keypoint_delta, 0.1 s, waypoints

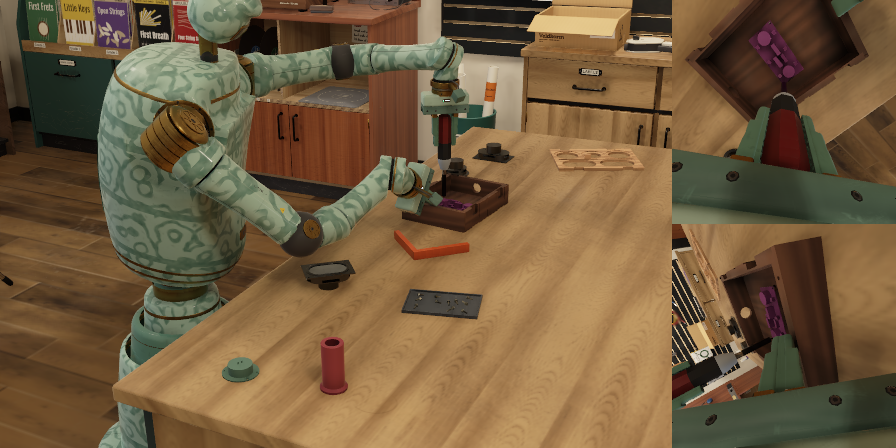R 204 791 2082, 51 56 66, -34 83 -44, 0. L 244 685 2215, 0 100 0, -100 0 -6, 31. Base. Camera 855, -1 38 93, 100 3 0

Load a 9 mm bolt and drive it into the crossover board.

R501507502499503498498503498 L501501500514499501487499499 B500501500
